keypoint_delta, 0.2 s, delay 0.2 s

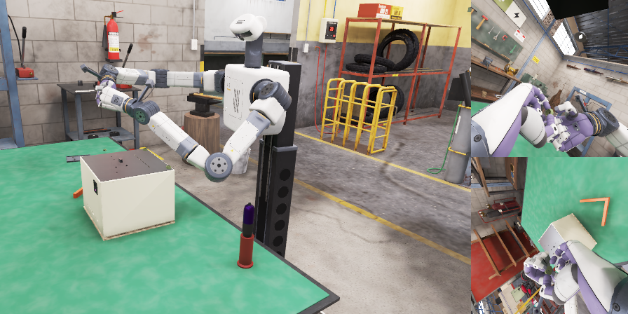R -470 259 1432, 53 -24 -81, -25 87 -42, 13, tips 17 27 106, 17 67 108, 6 44 74, -10 40 66, -21 39 60. L -479 261 1441, -53 9 85, 79 42 44, 3, tips 18 -34 106, 18 -59 108, 6 -45 64, -10 -42 57, -22 -41 52. Base. Camera 655, 2 32 95, 100 -5 0

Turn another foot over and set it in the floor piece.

R472512545500496502498504498t500499500i500500500m500500500r500500500l500500500 L500500500496498499503502503t500499499i501504498m500500500r500501501l500500500 B500500500
